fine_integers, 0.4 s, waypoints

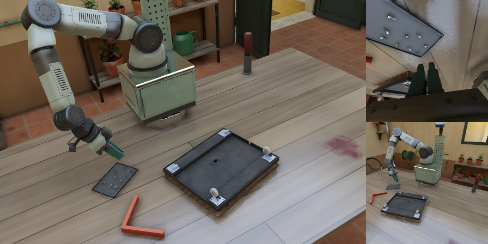R 232 -276 80, 11 53 -84, -98 19 -1, 10. Camera 1190 -469 869, -73 35 -58, 48 87 -9
23214,-27620,8044,-16913,20521,4846,999

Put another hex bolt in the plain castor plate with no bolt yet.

23032,-27265,2033,-14929,18476,6885,999
